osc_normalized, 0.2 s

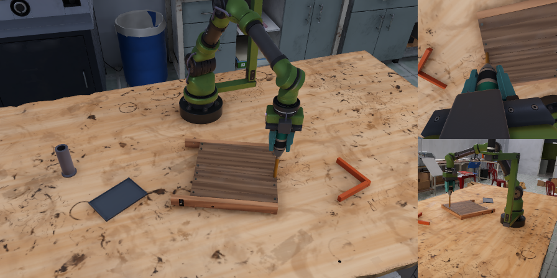R 455 99 169, 0 0 -100, -40 -92 0, 35. Camera 1163 -335 857, -74 23 -64, 30 95 0

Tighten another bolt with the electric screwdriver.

[-0.001, 0.001, -0.044, 0.000, 0.000, 0.000, 0.99]
